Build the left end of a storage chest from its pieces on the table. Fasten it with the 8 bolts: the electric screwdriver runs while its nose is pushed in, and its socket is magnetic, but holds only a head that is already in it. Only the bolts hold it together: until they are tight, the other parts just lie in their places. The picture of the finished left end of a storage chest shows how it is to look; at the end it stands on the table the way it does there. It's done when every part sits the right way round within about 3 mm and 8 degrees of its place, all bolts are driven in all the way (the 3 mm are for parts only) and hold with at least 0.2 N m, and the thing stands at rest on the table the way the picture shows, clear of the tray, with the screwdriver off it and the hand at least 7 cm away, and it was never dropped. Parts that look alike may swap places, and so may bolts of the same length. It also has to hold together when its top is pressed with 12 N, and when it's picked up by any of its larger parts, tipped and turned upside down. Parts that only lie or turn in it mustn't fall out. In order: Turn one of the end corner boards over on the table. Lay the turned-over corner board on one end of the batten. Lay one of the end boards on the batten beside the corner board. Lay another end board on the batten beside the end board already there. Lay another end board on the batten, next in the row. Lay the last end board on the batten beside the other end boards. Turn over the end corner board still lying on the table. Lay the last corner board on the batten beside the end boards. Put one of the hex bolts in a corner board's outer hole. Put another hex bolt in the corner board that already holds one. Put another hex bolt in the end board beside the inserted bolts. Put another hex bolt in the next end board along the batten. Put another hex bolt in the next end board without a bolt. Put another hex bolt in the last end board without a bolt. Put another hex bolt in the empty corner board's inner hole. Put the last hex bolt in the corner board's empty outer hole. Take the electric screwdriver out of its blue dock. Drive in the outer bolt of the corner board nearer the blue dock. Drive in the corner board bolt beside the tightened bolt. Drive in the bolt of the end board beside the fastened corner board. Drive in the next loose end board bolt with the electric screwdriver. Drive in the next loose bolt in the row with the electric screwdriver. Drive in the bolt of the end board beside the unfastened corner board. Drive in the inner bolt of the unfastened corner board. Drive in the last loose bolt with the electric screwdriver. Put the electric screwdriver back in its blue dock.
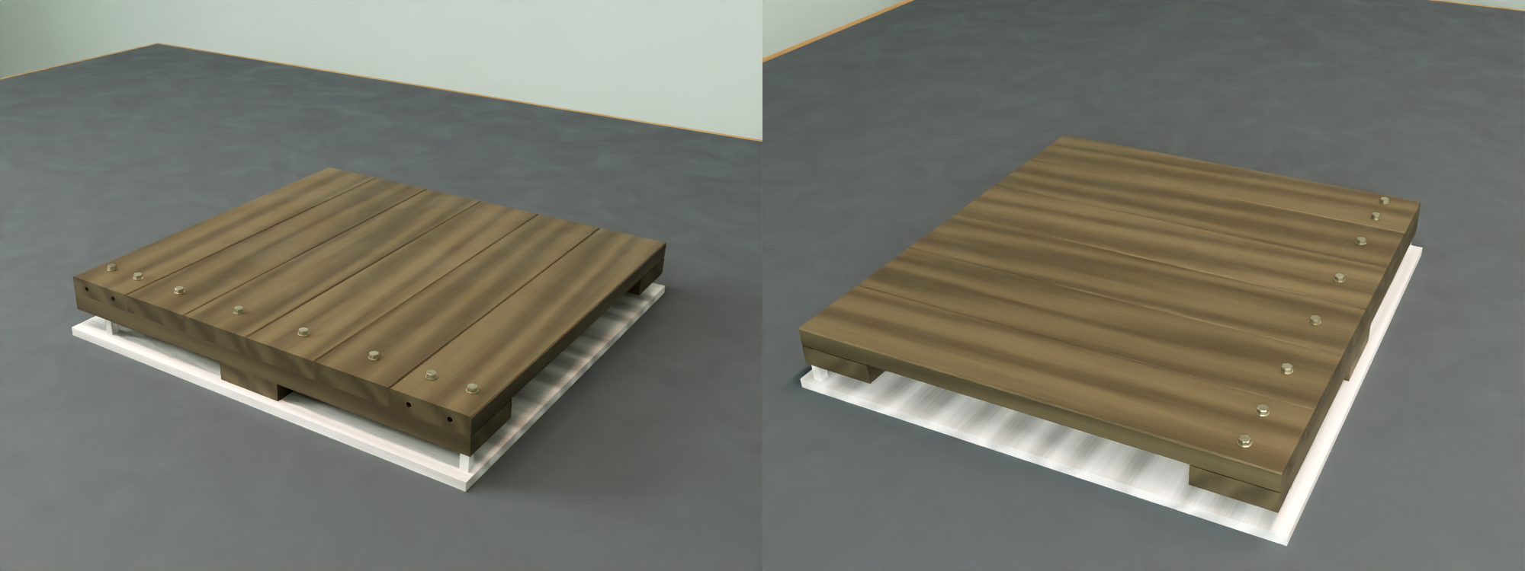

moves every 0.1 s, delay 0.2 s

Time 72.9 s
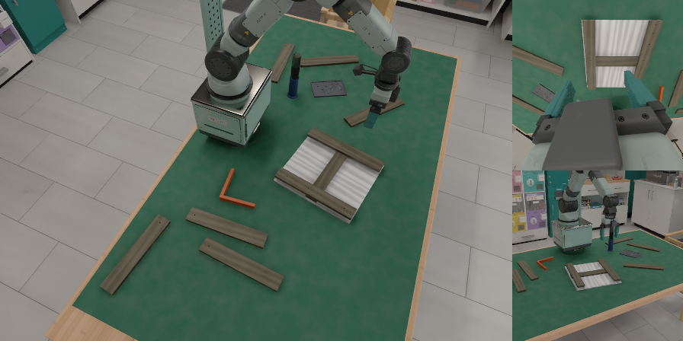C556 R593709446500600500460500408094e527607467

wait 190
R500500501500500500472
R499502505500499500500
R498503511500497500500
R496506522500494501500
R493509532501492502500
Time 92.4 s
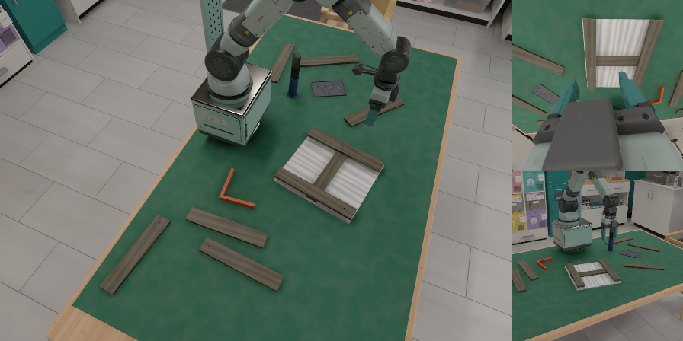C556 R593710448500600500462500408066e527607468

R491511541501490502500
R490513544500489502500
R489514546500488501500
R488515546501488502500
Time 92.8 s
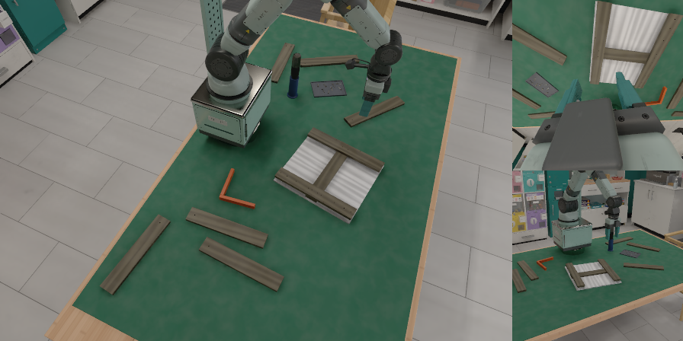C556 R589714464497600501475500403066e527606473

R487516547501488502500
R487516547501488502500
R487514545500487502500
R486514546500487502500
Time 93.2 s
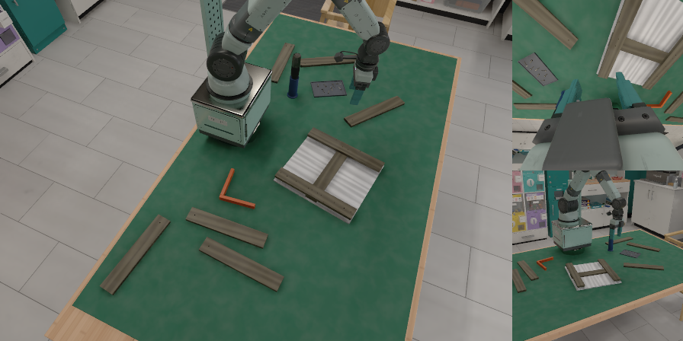C556 R584721483495600501492500400066e528606480

R486514546500487502500
R486514546500486502500
R485514546500486502500
R485514546500486502500
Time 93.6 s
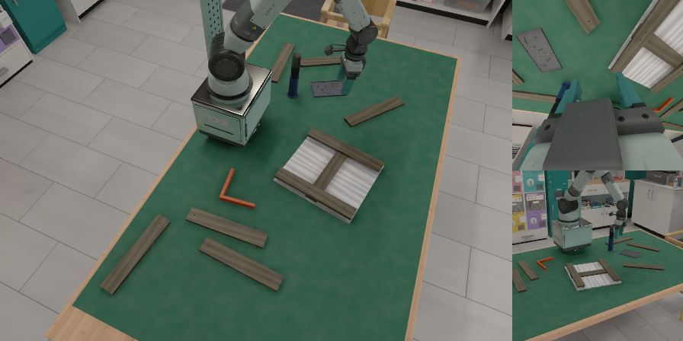C556 R577728505491600499515500401066e531608488

R484515546500486502500
R484515544500486502500
R482516544500486502500
R481516543499485502500
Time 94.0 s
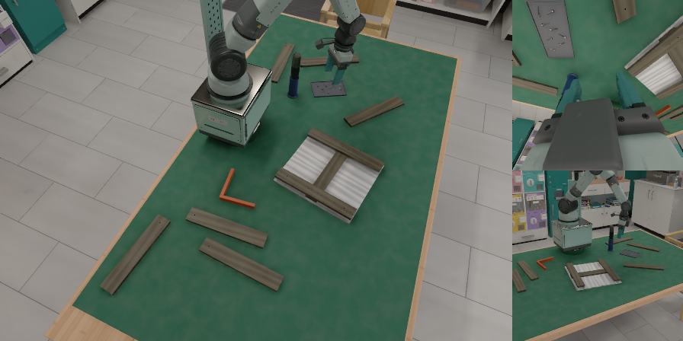C556 R571733522489599496532500405066e534611498

R479516540499484502500
R477515538499484502500
R474516538499485502500
R471517538499484502500
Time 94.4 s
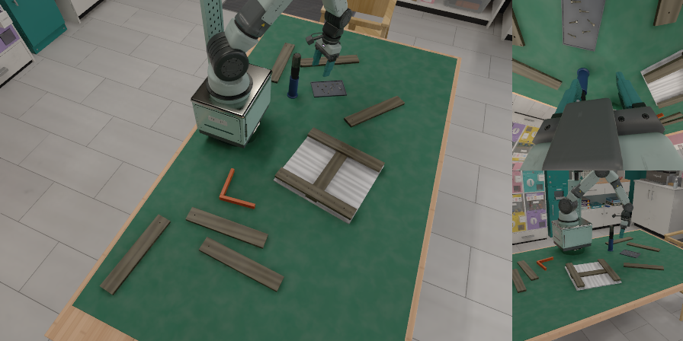C556 R562740539487599492553500415066e536616509

R469516535499483502500
R468515532499483502500
R465516532498483502500
R463517531498483501500
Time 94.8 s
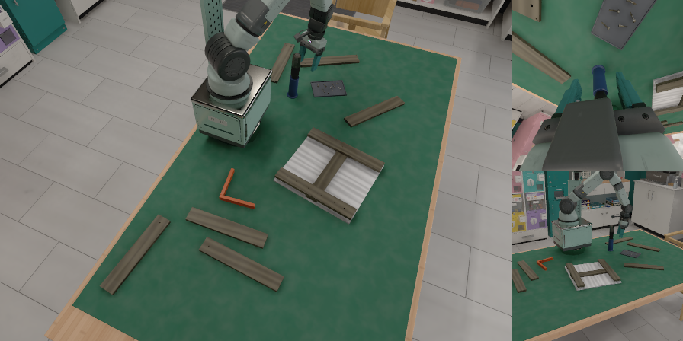C556 R549747554487598487572500431066e535622522

R463517528498483501500
R462516525499484501500
R463515521499485501500
R466513518498486501500
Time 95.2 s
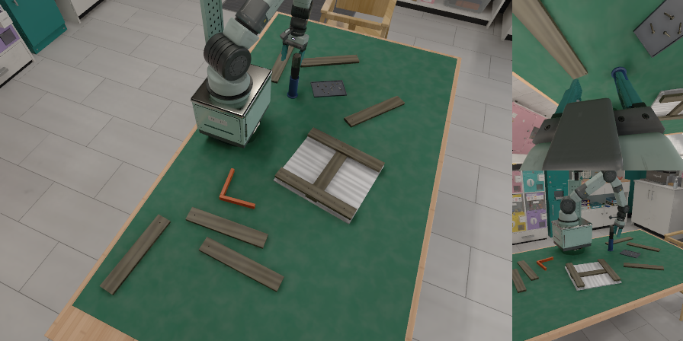C556 R534754566489598481587500451066e530627536

R475509513498489501500
R483506507499493501500
R492503502
hold
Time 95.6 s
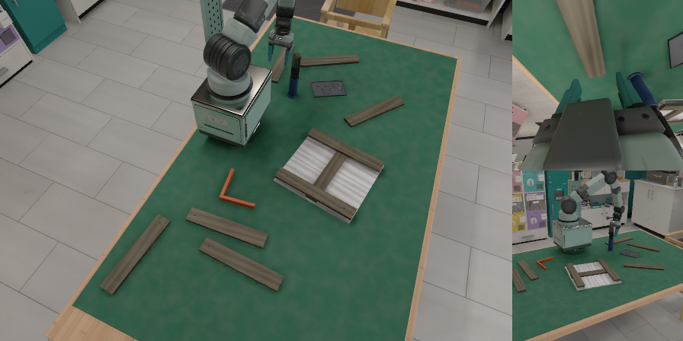C556 R522758572492597477594500466066e525631544

R500500500
R500500500
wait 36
R501501504
R503502509501500499500
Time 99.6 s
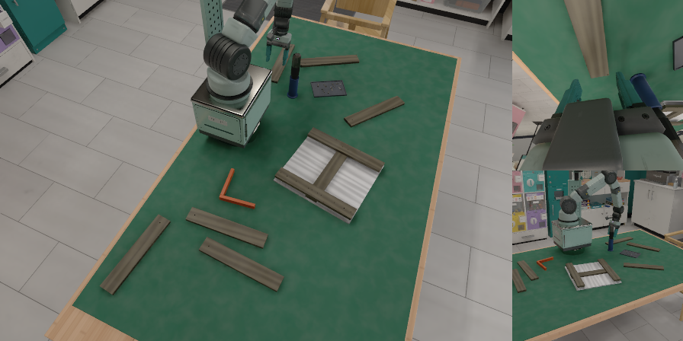C556 R522759572491597477594500466066e525631544

R506503519503500499500
R510505530504499499500
R513507541505499498500
R515509546505500498500
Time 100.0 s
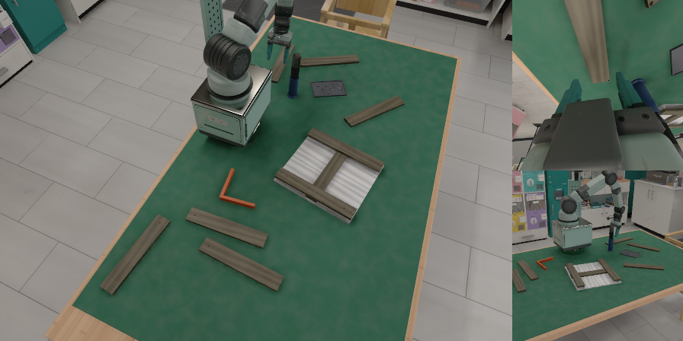C556 R524760580493598481594500466066e525635546

R516509547505500498500
R516508546506500498500
R516507546506500498500
R516508548506500498500
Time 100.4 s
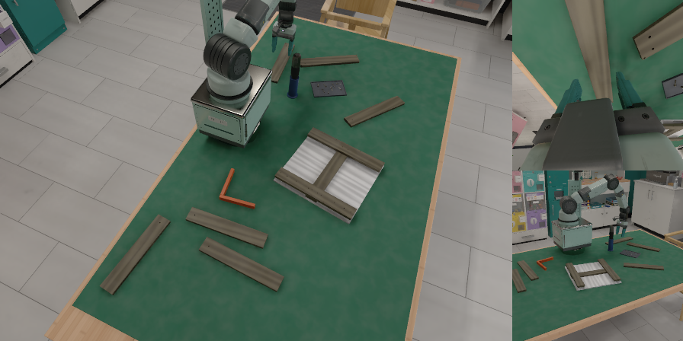C556 R531763599495599488594500467066e526645552

R517509547506500497500
R517509546506500497500
R515513540506500498500
R512518530505500499500
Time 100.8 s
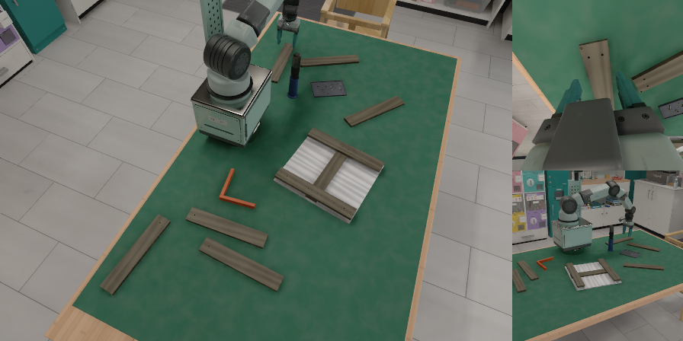C556 R538767619498600495594500466066e525658559

R507519518
R503514508
R502510503501500499500
R501508501
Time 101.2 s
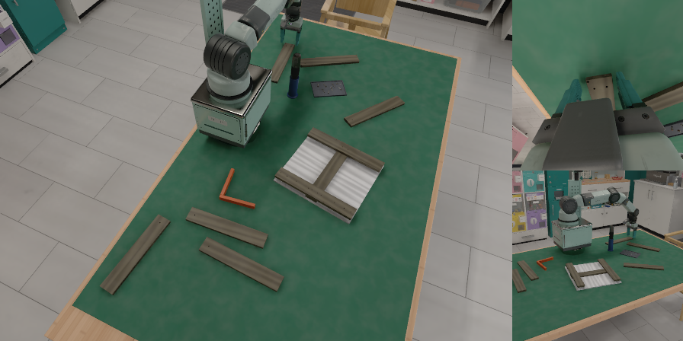C556 R541774628499600500594501466066e524671562

R500505500
hold
R500501500
hold
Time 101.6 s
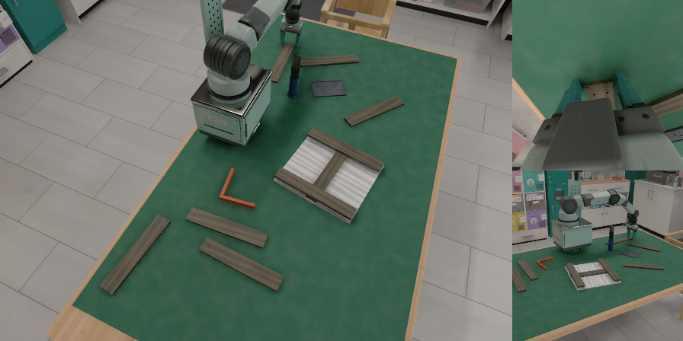C556 R541776628500600500594500466066e524672563

R499500500500500500460
R499500500500500500460
R500500500500500500460
R500500500500500500490
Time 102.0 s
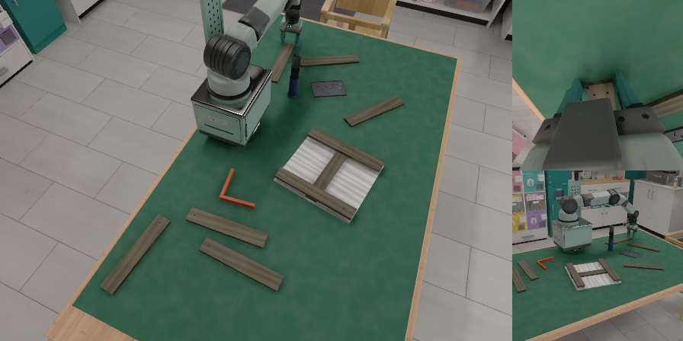C556 R541776628500600500594500466052e524672563

R500500500500500500490
R500500500500500500490
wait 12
Re497499502
Re492498504
Re488497506
Re488497506
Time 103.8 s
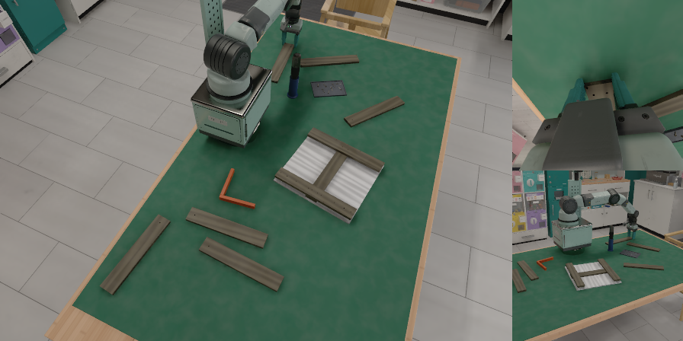C556 R541776628500600500594500466051e523672563

R500496500
R500490500
R500478500502500499500
R500466499506500498500
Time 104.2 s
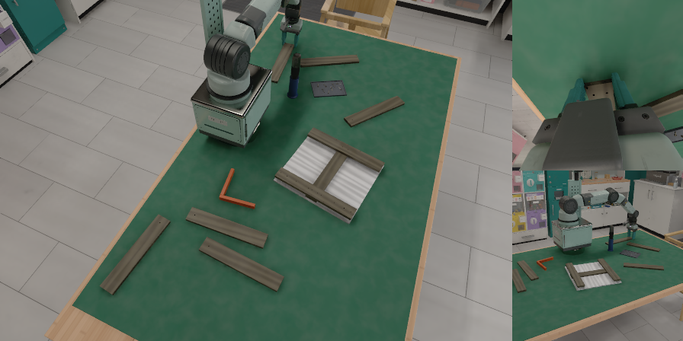C556 R541775628500600501594500466051e520669565

R501456500511500496500
R502451501515500495500
R502450500518500494500
R503447500519500493500
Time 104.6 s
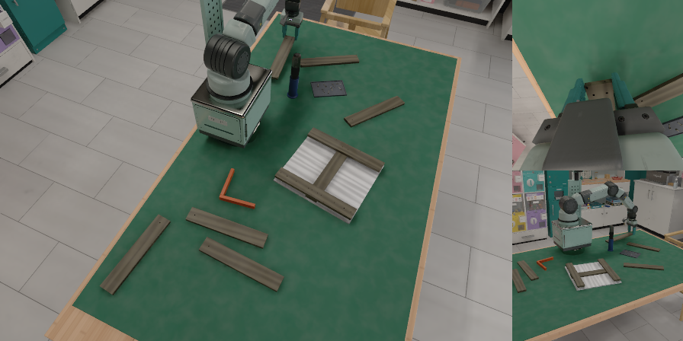C556 R541760628505599513594500466051e519648559

R503447500520500493500
R504447500521500493500
R504447499522500492500
R504447499523500492500
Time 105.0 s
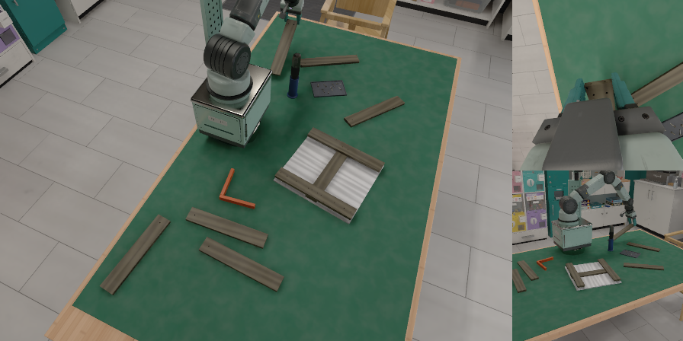C556 R543735628516588545594500466051e515627547

R503451499524499492500
R503453499525500491500
R503459498525500491500e493487487
R503463498526500491500
